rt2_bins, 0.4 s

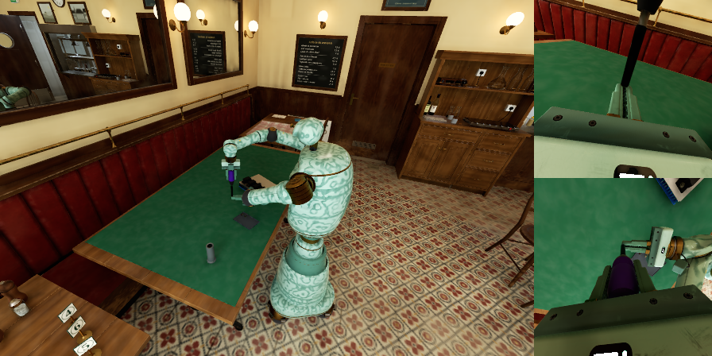R 550 -1 255, 0 1 -100, -87 -50 -1, 37. L 542 -2 101, 96 26 -10, 26 -97 0, 4. Base. Camera -81 1052 996, 30 -80 -52, -93 -37 4

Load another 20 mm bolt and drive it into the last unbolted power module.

0 128 128 127 128 128 128 192 128 128 128 128 128 128 255 128 128 128
